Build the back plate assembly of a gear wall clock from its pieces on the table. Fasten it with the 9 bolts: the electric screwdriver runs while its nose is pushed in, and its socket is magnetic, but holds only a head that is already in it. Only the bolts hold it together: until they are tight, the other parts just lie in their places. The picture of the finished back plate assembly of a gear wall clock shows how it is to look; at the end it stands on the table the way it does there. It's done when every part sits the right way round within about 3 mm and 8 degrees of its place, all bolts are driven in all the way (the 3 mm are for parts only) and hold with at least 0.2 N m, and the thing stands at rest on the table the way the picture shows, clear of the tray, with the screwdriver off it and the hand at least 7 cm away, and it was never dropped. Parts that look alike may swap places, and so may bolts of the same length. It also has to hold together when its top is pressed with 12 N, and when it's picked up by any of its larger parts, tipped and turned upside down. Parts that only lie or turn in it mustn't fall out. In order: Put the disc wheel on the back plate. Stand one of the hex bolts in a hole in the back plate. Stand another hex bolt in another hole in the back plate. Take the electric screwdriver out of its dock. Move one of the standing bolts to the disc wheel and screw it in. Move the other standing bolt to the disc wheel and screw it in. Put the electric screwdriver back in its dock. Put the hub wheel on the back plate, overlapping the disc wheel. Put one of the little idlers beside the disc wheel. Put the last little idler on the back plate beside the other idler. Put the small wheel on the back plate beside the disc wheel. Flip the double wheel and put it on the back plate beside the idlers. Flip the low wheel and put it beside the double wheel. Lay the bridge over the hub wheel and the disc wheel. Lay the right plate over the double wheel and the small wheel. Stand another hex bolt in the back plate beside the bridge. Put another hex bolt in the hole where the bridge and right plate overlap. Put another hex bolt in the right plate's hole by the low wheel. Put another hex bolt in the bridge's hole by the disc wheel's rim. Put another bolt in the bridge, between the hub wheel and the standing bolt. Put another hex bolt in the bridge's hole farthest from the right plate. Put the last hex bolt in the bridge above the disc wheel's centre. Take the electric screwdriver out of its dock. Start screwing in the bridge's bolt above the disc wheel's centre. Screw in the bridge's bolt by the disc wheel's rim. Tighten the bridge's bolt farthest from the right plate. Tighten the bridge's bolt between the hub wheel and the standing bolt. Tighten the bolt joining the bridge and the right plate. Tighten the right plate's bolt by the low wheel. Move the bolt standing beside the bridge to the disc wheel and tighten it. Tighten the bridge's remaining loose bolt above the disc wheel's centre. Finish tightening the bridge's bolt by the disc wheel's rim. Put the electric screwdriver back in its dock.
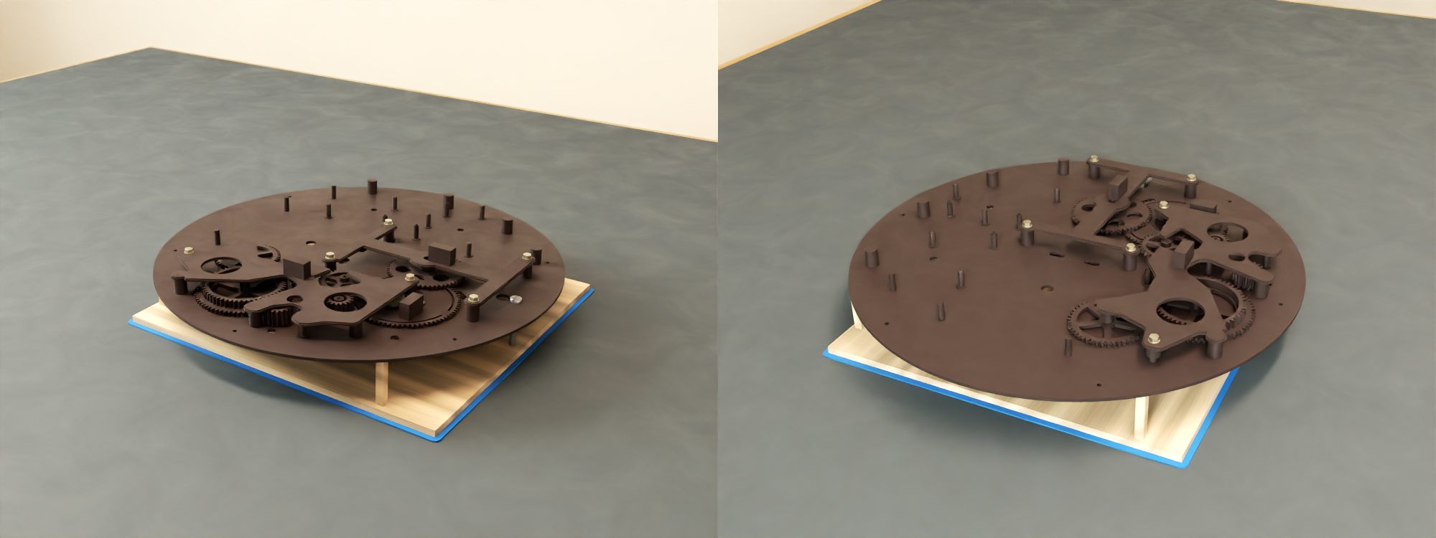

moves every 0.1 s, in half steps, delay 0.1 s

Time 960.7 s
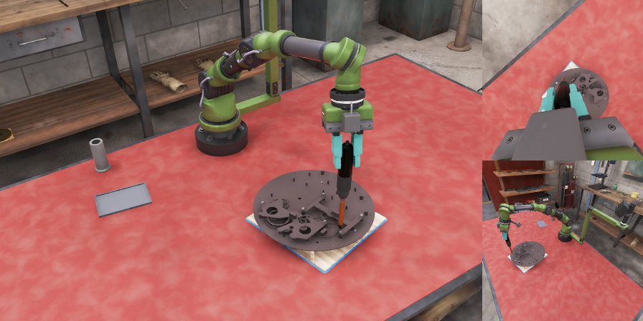C537 R546665461503597478400502492028e501626535

R484530501505500490500
R492520503503500493500
R497510502
hold
hold
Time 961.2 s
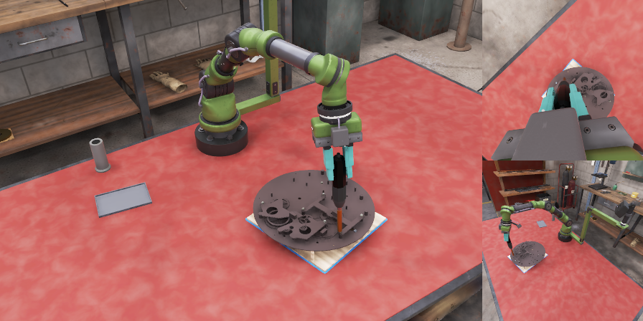C537 R544670461509598481401507493028e494623535

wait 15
R503498498502500499500
R507496496503500501500
hold
hold
hold
hold
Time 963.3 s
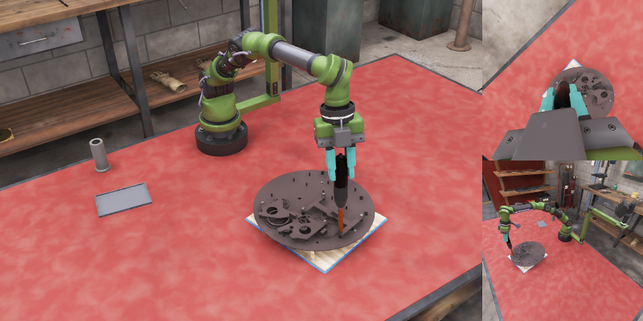C537 R545670460508598482401507493028e496625534

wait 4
R500498500498500501500
hold
hold
R498498501
hold
hold
hold
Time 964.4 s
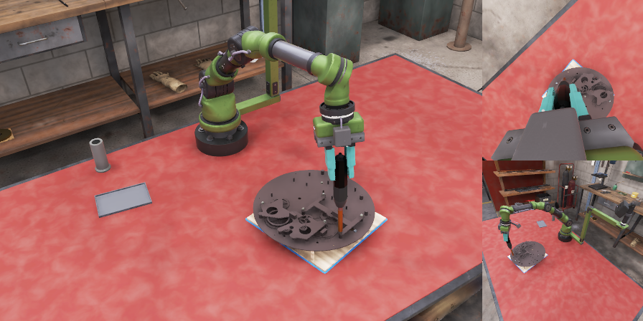C537 R545670460508598481400507493028e496625534

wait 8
R499500503
R499500503499500498500
hold
hold
hold
hold
hold
R500500500
R500504500
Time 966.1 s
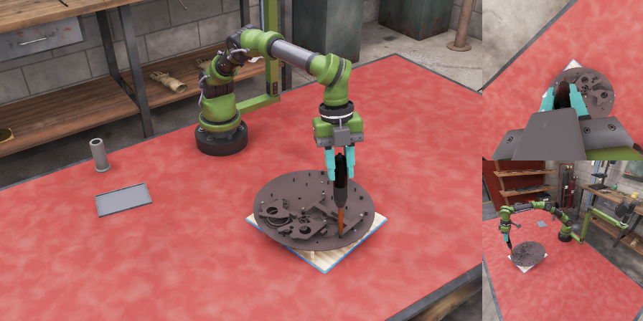C537 R545670461509598481401507493028e495624535

R498508501
R498506501
R500502500
R500504500
R500506500
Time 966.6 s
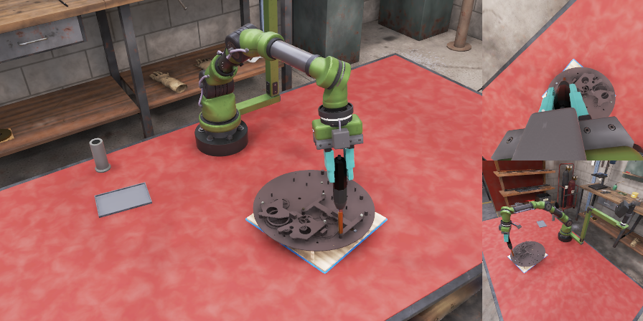C537 R545671461509598481401508493028e495624535

R502508499
R503508501
R503508501
hold
hold
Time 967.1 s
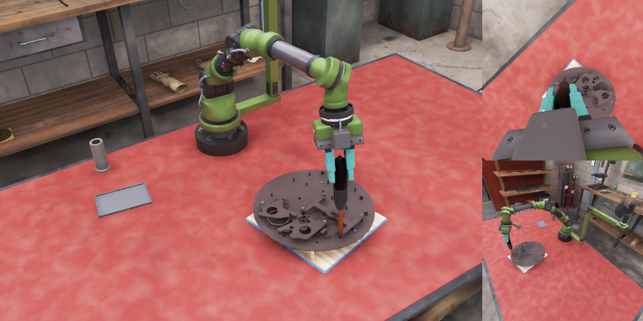C537 R545672461509598481401507493028e495624535

hold
hold
hold
hold
R507500503498500504500
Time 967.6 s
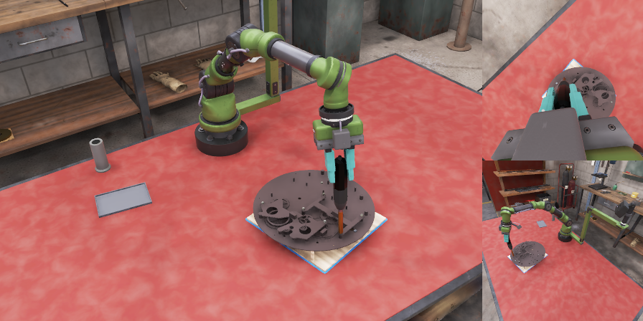C537 R545672461509598481401507492028e495624535

R514496508495502508500
R517496508495502510500
R516496507495500510500
R510496505
hold
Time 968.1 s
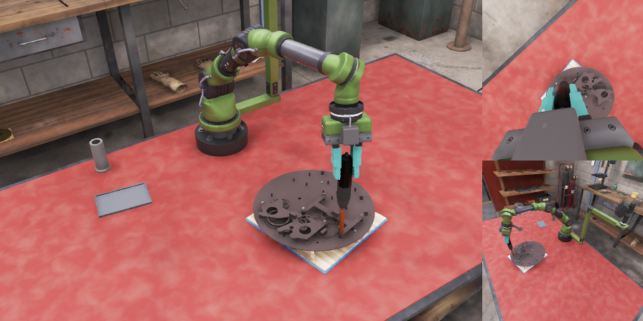C537 R548671463501597477400499493028e500625536

hold
hold
hold
hold
hold
hold
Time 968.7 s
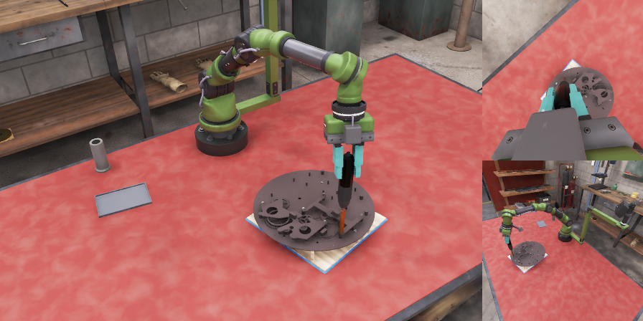C537 R548671463501597477400499493028e500625536

R500500500
R500502500
R500506500
R500508500
hold
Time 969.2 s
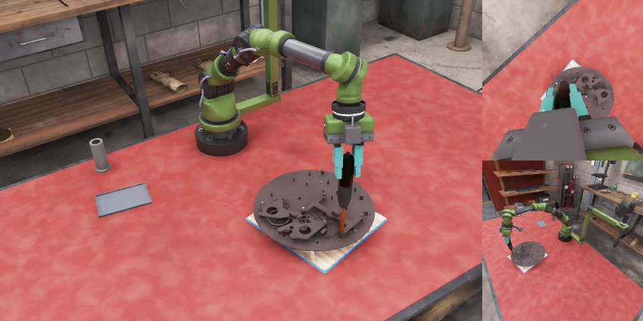C537 R548671463501597477400499493028e500625536

R500508500
hold
hold
hold
hold
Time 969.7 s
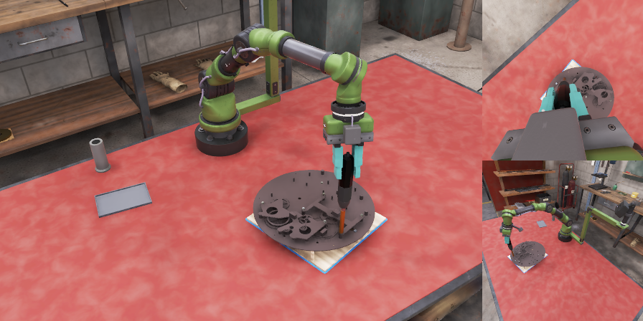C537 R548671463501597477400499493028e500624536

hold
hold
hold
hold
hold
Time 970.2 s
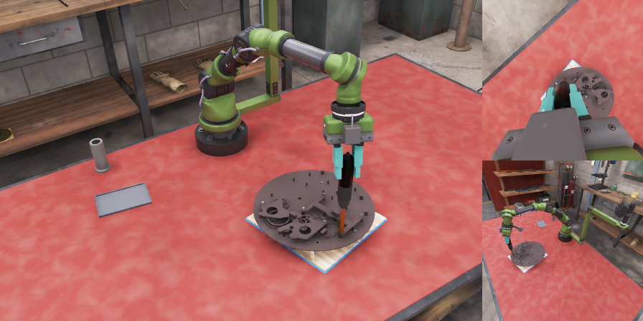C537 R548671463501597477400499493028e500624536

hold
hold
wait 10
R499508498
hold
hold
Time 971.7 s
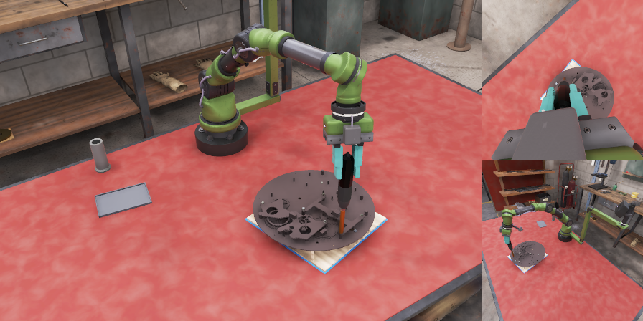C537 R548671463501597477400500493028e499624536

R500508500
hold
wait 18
R500510500
R500512500
hold
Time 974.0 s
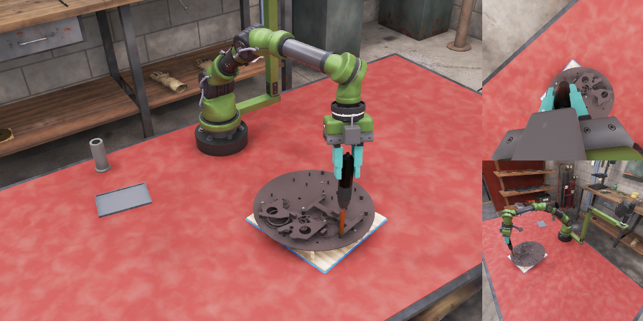C537 R548672463501597477400499493028e499624536

hold
hold
hold
hold
hold
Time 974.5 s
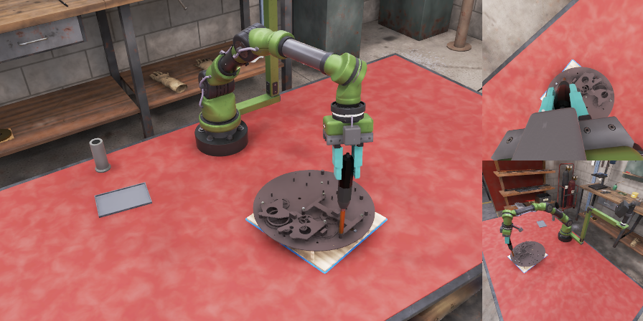C537 R548672463501597477400499493028e499624537

hold
hold
hold
hold
hold
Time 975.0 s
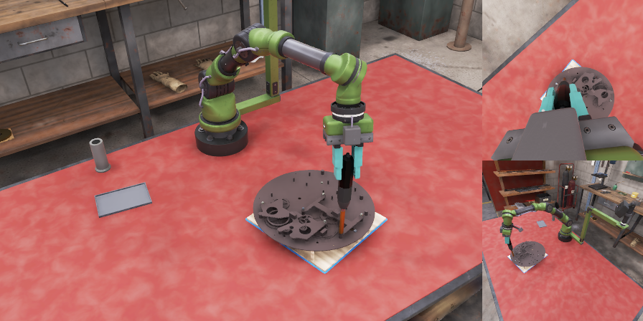C537 R548672463501597477400499493028e499624536

hold
hold
hold
hold
hold
